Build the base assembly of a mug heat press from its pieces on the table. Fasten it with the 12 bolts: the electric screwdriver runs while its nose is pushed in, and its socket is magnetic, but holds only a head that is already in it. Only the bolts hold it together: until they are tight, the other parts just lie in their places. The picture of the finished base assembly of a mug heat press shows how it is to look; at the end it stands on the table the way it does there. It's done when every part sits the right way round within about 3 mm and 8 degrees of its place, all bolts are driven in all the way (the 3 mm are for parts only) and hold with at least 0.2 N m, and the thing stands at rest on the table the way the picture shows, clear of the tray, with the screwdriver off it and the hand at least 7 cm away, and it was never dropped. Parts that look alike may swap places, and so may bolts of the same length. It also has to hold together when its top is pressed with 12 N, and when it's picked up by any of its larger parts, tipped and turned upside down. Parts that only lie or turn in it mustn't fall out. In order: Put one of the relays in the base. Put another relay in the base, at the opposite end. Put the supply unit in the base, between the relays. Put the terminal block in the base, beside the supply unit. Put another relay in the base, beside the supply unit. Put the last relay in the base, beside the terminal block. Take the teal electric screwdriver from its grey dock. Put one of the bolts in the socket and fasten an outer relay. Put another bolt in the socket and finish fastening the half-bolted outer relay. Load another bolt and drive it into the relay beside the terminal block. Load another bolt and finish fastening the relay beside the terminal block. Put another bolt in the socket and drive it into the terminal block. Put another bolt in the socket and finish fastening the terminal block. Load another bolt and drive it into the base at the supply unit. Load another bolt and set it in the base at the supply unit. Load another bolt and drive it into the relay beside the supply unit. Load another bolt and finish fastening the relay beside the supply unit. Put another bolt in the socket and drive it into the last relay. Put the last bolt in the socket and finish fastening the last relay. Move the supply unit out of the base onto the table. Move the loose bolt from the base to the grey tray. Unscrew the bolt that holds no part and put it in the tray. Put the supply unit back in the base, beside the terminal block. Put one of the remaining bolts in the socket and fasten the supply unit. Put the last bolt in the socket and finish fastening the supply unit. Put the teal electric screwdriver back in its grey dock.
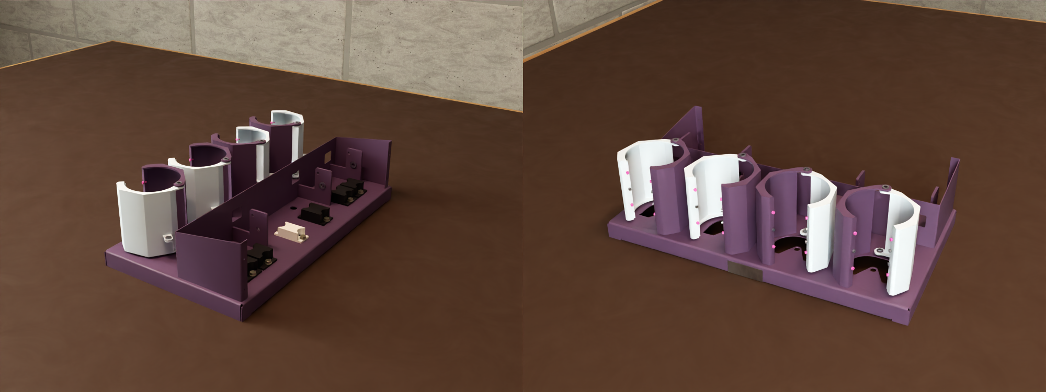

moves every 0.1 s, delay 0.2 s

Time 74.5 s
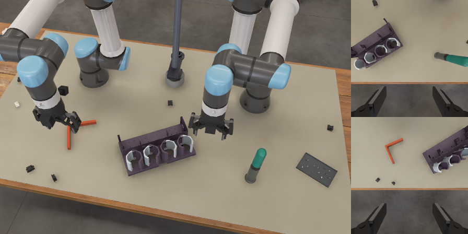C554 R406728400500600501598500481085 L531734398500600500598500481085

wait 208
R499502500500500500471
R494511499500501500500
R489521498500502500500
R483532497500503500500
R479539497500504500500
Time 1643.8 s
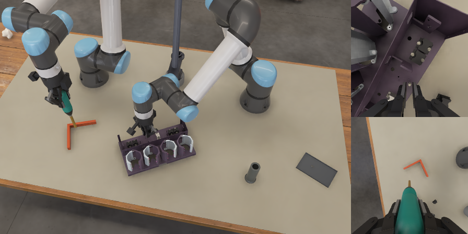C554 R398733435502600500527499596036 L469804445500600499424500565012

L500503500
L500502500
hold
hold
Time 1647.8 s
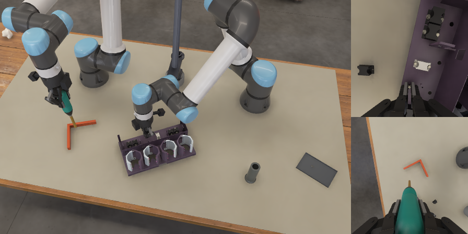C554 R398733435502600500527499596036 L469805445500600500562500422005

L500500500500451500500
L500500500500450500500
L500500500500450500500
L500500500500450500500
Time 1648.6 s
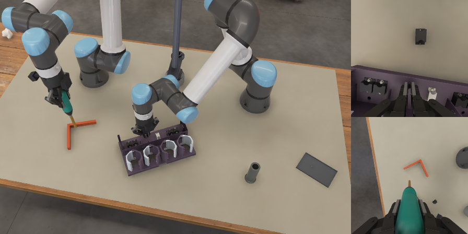C554 R398733435502600500527499596036 L469805445500600500581500558005

L501500500500451500500
L500500500500451500500
L500500500500455500500
L500500500500461500500
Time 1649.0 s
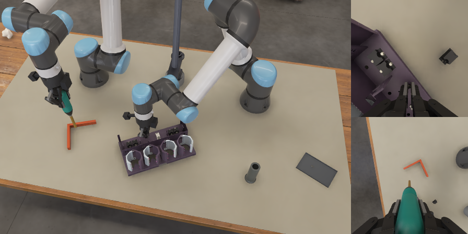C554 R398733435502600500527499596036 L469805445500600500520500598005

L500500500500472500500
L500500500500483500500
L500500500500492500500
hold
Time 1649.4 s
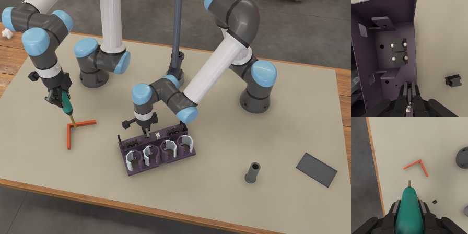C554 R398733435502600500527499596036 L469805445500600500469500595005

hold
hold
hold
hold
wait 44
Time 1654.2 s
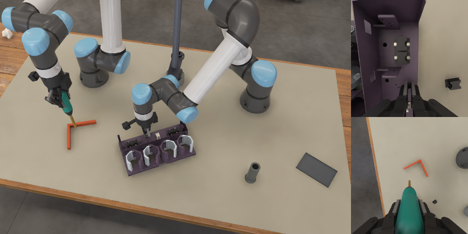C554 R398733435502600500527499596036 L469805445500600500466500594005

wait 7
L500499500
hold
L500499500
L500499500
hold
L500499500
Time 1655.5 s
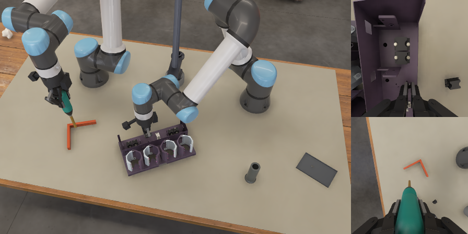C554 R398733435502600500527499596036 L469805445499600500466500594005

L500499500
L500499500
L500499500
hold
L500499500
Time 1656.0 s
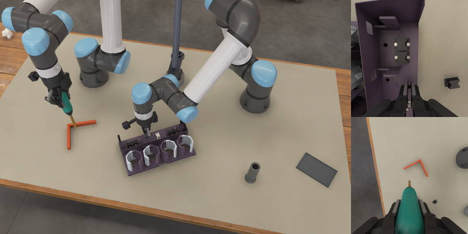C554 R398733435502600500527499596036 L469804445499600500466500594005

hold
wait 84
L500496500
L500486500
L500475499
